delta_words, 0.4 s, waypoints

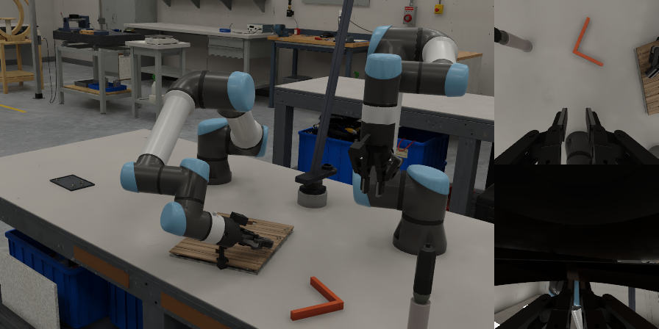R 63 649 1421, 82 39 42, -47 4 88, 6. L 304 427 1272, 0 100 -2, -75 1 66, 28. Camera 698, 1 29 96, 100 -3 0

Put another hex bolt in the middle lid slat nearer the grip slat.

R down 2 close 6 L right 0 close 1
